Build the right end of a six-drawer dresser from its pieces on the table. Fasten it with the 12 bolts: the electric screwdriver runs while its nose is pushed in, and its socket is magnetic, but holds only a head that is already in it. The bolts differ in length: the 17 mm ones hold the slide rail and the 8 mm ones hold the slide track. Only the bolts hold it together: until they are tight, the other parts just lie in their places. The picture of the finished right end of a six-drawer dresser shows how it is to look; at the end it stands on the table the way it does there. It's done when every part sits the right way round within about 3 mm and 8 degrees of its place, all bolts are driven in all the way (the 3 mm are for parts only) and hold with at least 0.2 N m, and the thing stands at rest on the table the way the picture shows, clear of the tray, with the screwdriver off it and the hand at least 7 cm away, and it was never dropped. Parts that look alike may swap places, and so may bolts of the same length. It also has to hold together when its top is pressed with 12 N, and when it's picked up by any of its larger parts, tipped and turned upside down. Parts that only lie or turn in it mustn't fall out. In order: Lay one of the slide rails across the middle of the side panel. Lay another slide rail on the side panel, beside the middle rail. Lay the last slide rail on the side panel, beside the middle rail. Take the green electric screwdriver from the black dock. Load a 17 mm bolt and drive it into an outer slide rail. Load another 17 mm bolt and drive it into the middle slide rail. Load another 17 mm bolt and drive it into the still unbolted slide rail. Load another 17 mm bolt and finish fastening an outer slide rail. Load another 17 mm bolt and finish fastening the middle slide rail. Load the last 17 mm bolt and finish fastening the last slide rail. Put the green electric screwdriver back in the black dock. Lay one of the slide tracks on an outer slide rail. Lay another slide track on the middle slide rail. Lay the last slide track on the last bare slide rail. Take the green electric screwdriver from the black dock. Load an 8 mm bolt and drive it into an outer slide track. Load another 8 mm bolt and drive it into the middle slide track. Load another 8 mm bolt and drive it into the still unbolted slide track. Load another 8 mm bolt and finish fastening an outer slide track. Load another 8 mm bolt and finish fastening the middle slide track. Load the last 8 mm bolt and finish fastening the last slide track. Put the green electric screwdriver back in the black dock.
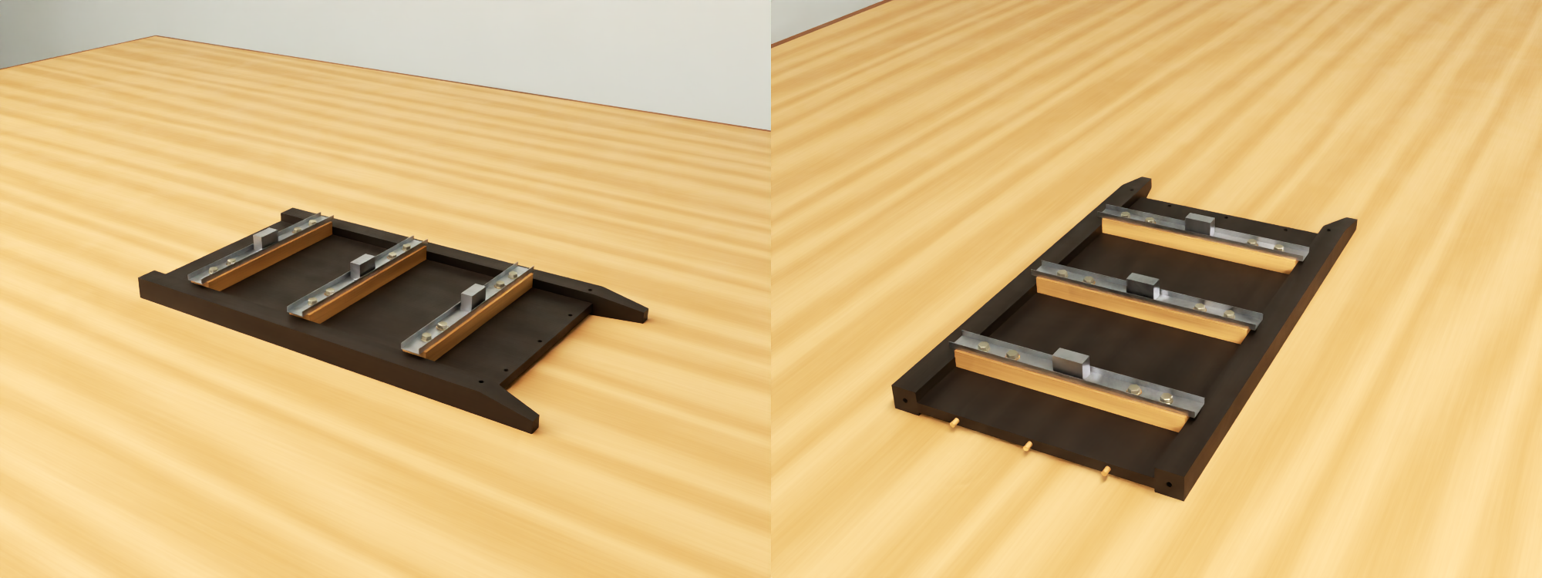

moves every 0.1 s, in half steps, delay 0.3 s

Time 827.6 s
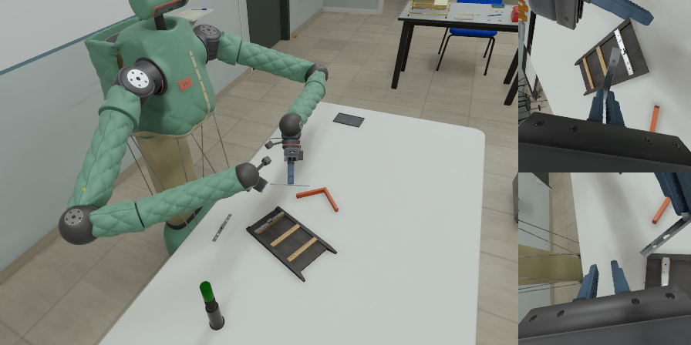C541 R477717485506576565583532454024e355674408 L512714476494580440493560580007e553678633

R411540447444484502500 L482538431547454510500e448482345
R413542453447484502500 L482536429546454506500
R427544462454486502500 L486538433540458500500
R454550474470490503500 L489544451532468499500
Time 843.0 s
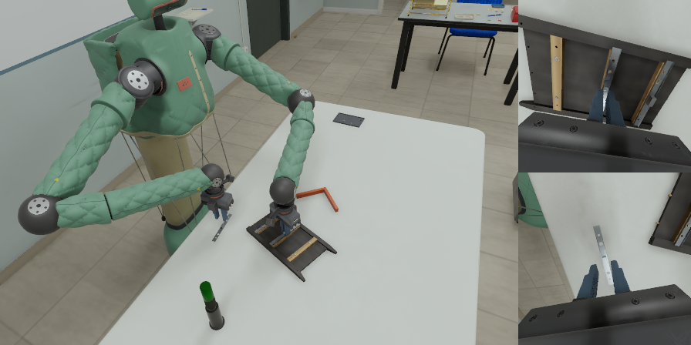C541 R444741464500600500592500461024e334661409 L506745446503600502436500577007e530678569

L498506504
L494504502
L497502502
L502502506
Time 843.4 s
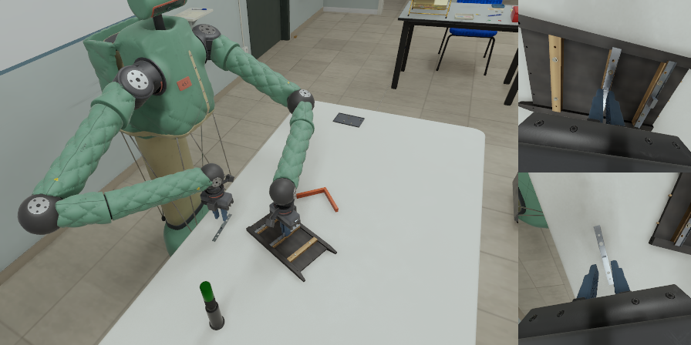C541 R444741464500600500592500461024e334661409 L506746446503600502436501577007e529678569

L501502504
L496502501
L497502500
L504500505
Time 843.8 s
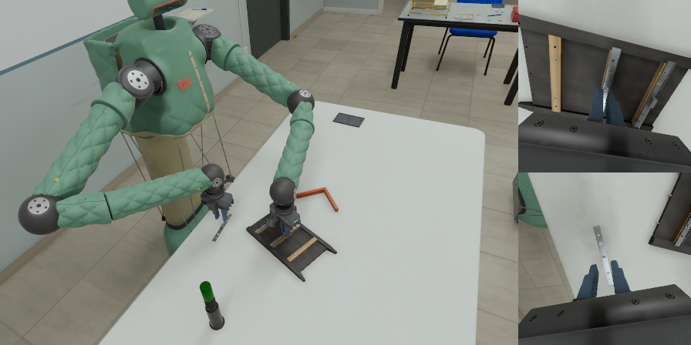C541 R444741464500600500592500461024e334661409 L506746446503600502436500577007e529678569

L502500503
L496502498
L497502500
L502500503
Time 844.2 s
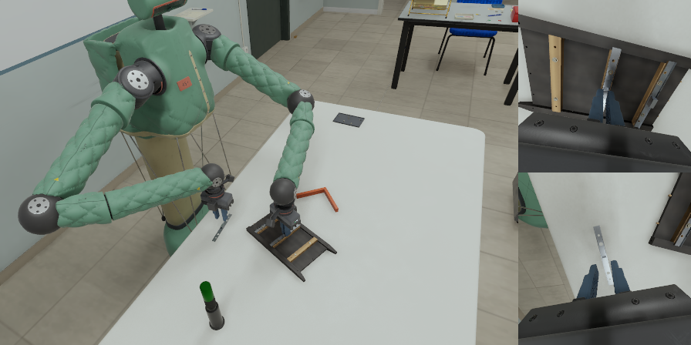C541 R444741464500600500592500461024e334661409 L506746447503600502436500577007e529678569

L502500506
L497500502
L495502504
L497502502
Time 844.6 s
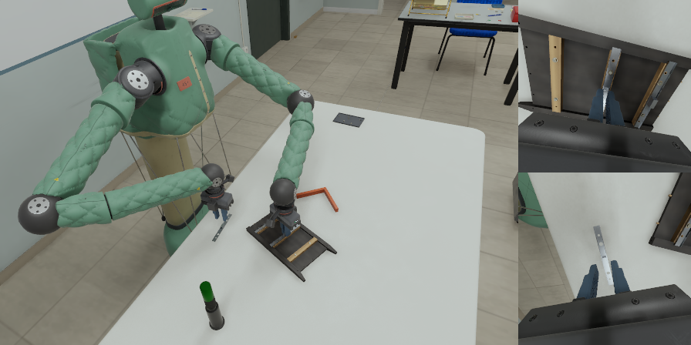C541 R444741464500600500592500461024e334661409 L506746446503600503436500577007e529678569

L498502504500500500500
hold
hold
hold
hold
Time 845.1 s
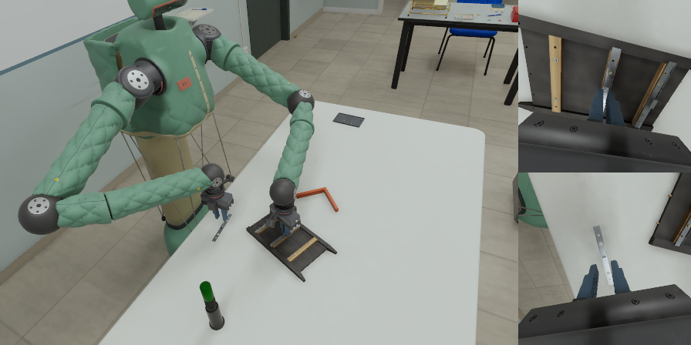C541 R444741464500600500592500461024e334661409 L506746446503600502436500577007e529679569

Le444608502
hold
hold
hold
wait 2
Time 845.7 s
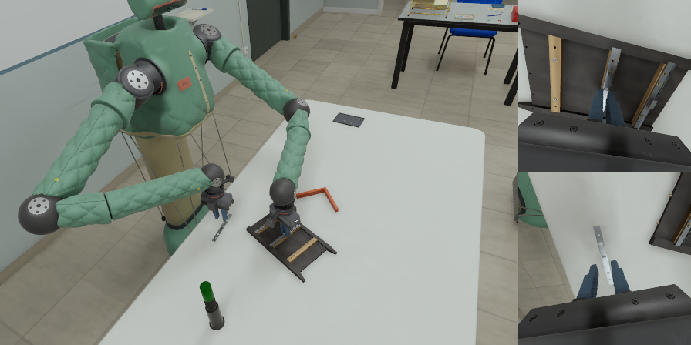C541 R444741464500600500592500461024e334661409 L505746446503600502436500577007e524691570

hold
hold
hold
hold
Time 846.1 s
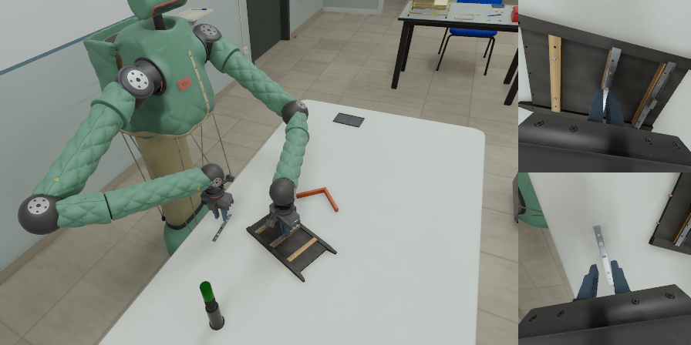C541 R444741464500600500592500461024e334661409 L505746446503600502436500577007e523692571

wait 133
L501502504
hold
hold
L496500501
L496502501
L501502504
hold
L498500501
L497502500
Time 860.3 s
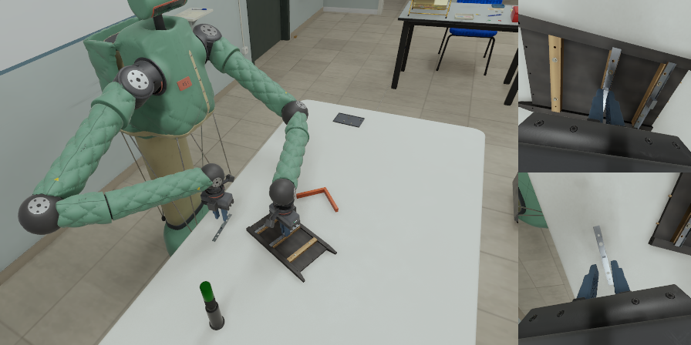C541 R444741464500600500592500461024e334661409 L505746446503600502436500577007e523692570

L502502503
hold
L500500500
L497500500
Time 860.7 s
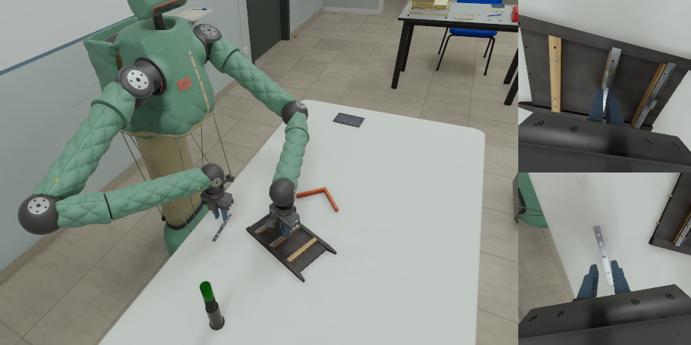C541 R444741464500600500592500461024e334661409 L505746446503600502436500577007e523692570

L502500503
hold
L498502504
hold
L498500504
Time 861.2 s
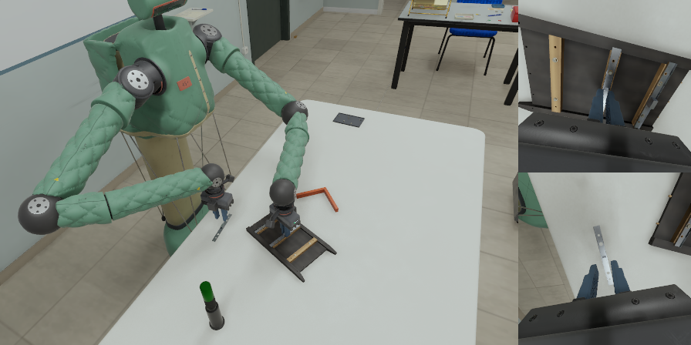C541 R444741464500600500592500461024e334661409 L506746446503600502436500577007e523692570

hold
hold
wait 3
Le460554493
hold
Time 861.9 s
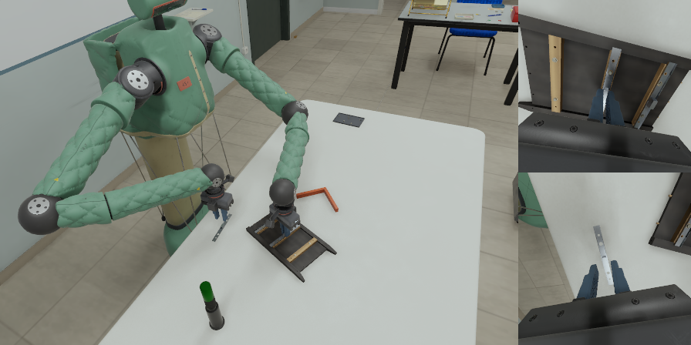C541 R444741464500600500592500461024e334661409 L505746446503600502436500577007e523692570

L498502504
hold
hold
hold
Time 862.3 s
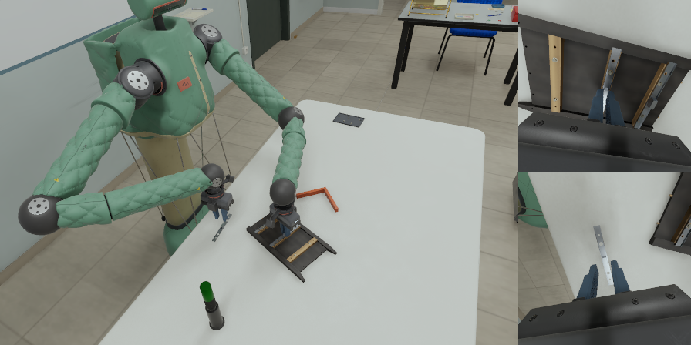C541 R444741464500600500592500461024e334661409 L506746446503600502436500577007e519699571

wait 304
R498504501498500501500
R498512501
R497524500
R497532500
R498530501498500501500
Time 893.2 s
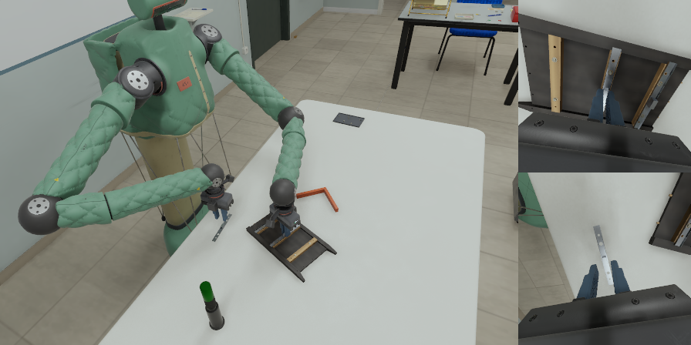C541 R444742464500600500592500461024e334661409 L506746446503600502436500577007e519699571

R500524503
R500518503
R498514501
R498506501
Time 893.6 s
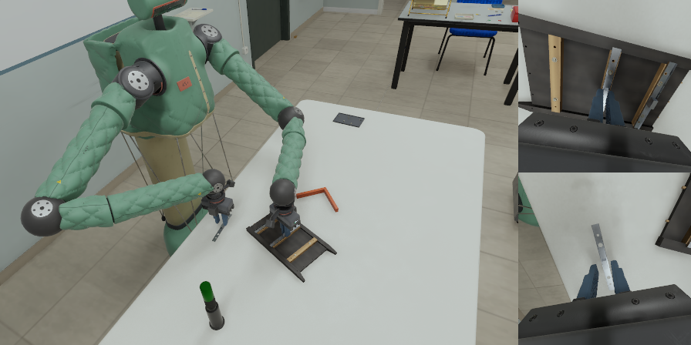C541 R444748463499600499592500461024e335664409 L506746446503600502436500577007e519699571

R500500503
hold
hold
hold
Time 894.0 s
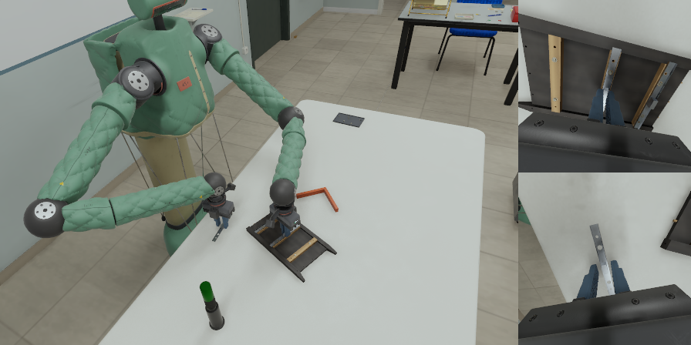C541 R443751463499600499592501461024e335665409 L506746446503600502436500577007e519699571

Re495516506
hold
hold
hold
hold
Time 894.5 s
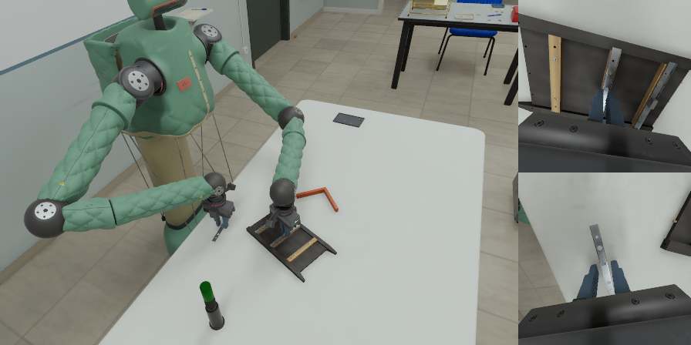C541 R444751463499600499592500461024e335666410 L506746446503600502436500577007e519699571

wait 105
R500498503500500500476 L500500503500500500514
hold
hold
R498496501
R498492501 L498490501
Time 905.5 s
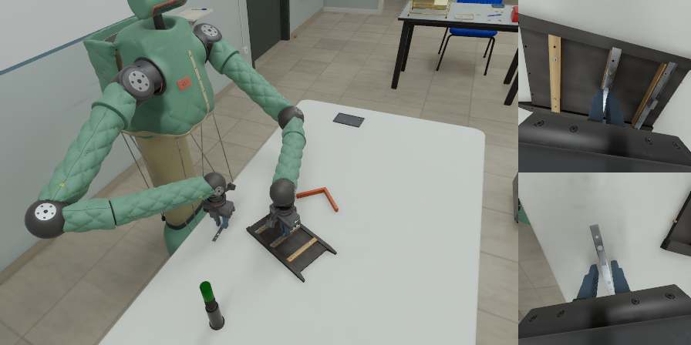C541 R444751464499600499592501461024e334667410 L506746446503600502436500577007e519698571

R498478501 L497474502
R500462500 L497458502
R502446499 L501442504
R504440499 L506442515
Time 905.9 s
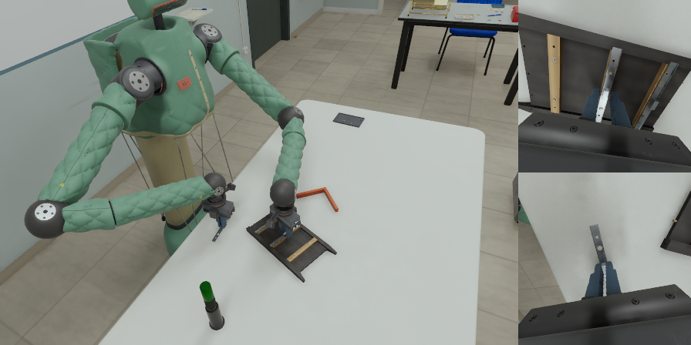C541 R444751463499600499592501461007e334667410 L506747446503600502436500577021e519699571

R513440498500502500500 L516452535500496500500
R530452493500506500500 L528470559500492500500
R556466481500510500500 L538486581500490500500
R579478469500514500500 L542494594498490501500
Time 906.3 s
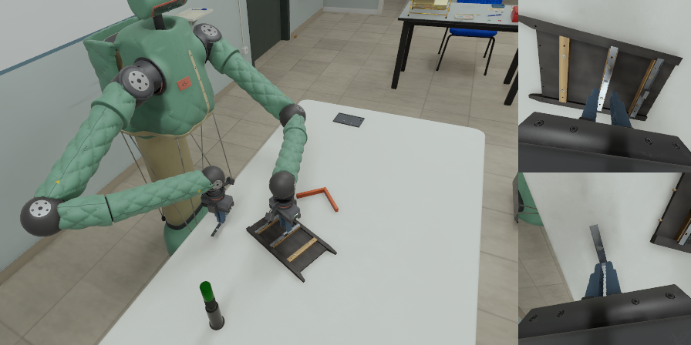C541 R444742463499600499592500461007e334663409 L506737447503600502436500577021e521695571

R592488460500516500500e574544495 L542500598498490501500
R597494456499518498500 L541502596500490500500e551490582
R592496459499518498500 L544500597501490502500e555476584
R593496461499518498500 L550496598501488502500
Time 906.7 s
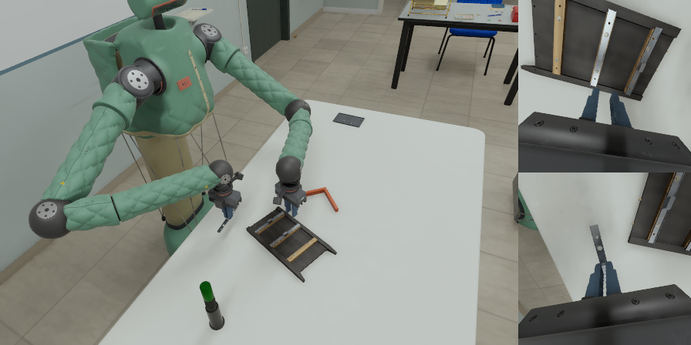C541 R455734459499600500589501455007e341667408 L513733462503600502431501573021e529698585

R591496462497516500500 L546502596501488502500
R593492458497516500500 L545500594500490500500
R592490459499516498500e583526508 L545500594500490500500
R592490459499518498500 L546498596500490500500
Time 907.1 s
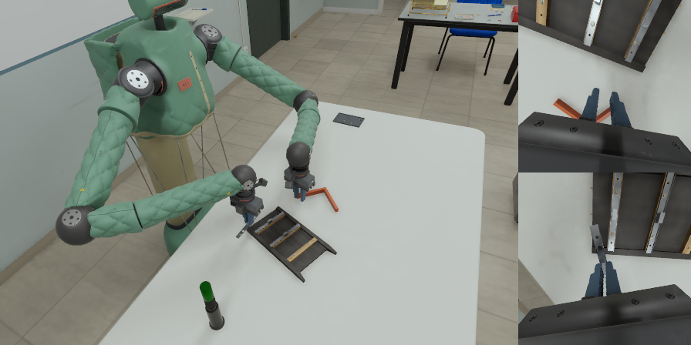C541 R474734450499600500583501444007e356675408 L522734481502600502426501567021e539697605

R593492458499518498500 L546498596500490500500
R595494460499516498500 L545500598500488500500
R593494461499516498500 L545502598501488502500
R582496467497516500500e585514517 L546502596500490503500
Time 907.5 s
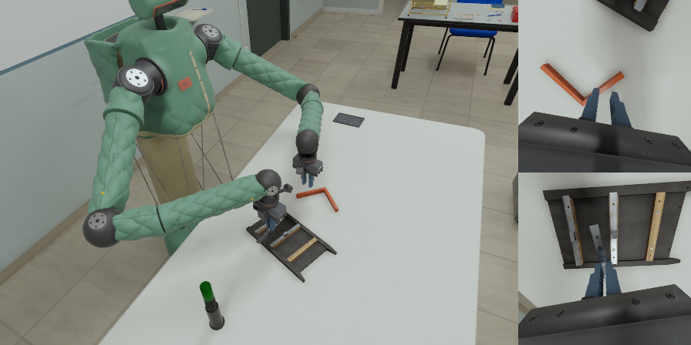C541 R494733441499600500575501434007e372680410 L532734501502600501421501561021e543698625

R563506474497512500500 L545502598498490501500
R543520481499508498500 L543502602500490500500
R520536490 L542502601500488500500
R506542495 L543502598500488500500e495484588
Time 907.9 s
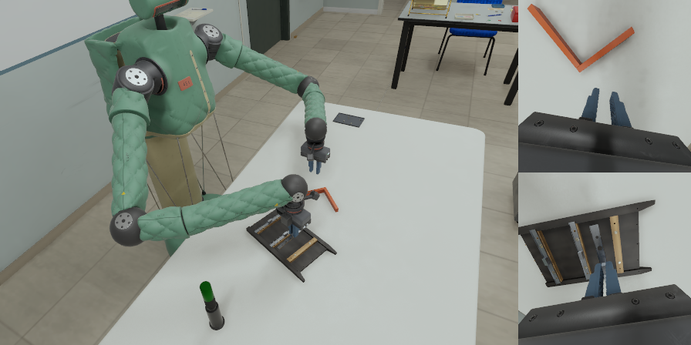C541 R513733433499600500567501426007e389684413 L542735521501600501416500555021e545698645

R498536501 L539502596500490500500
R498526504 L544500599500490500500
L545500598500490500500
L547502594500488500500
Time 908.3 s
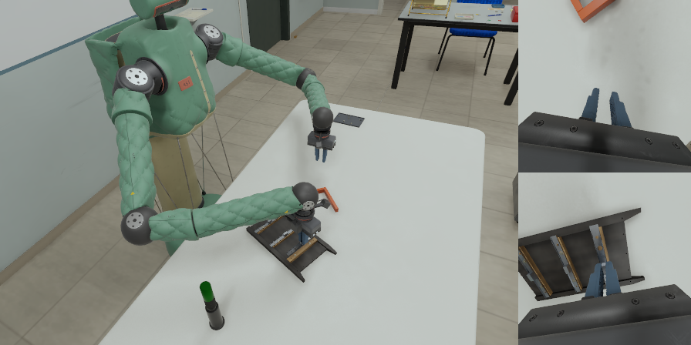C541 R519739430500600500564500423007e393687415 L551736541501600501412501548021e544696666

L546506596500488500500
L546506596498490501500
L546502600500490500500
L544500597500490500500
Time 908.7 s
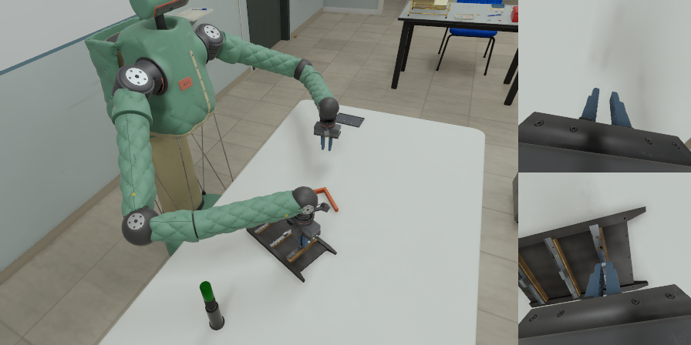C541 R519743430500600500564500423007e393688415 L561737561501600501409501541021e541691685

L544498597500488500500
L542498593500488500500
L542498593501490502500
L541498592500490500500
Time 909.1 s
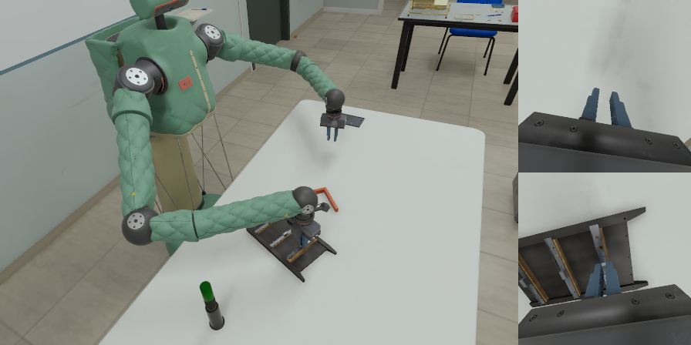C541 R519743430500600500564500423007e393688415 L570738581501600501406501534021e536686703

L541496596500488500500
L537498594500490500500
L540502595500490500500
L542504593500490500500
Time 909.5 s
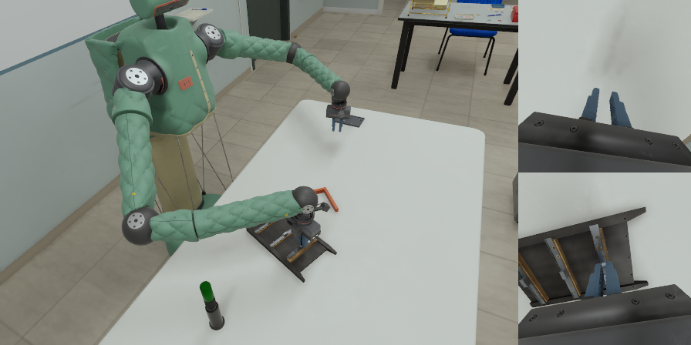C541 R519743430500600500564500423007e393688415 L580738601500600501404500526021e530679717

L541504592500490500500
L537508584500490500490
L526520558
L515530534500496500500
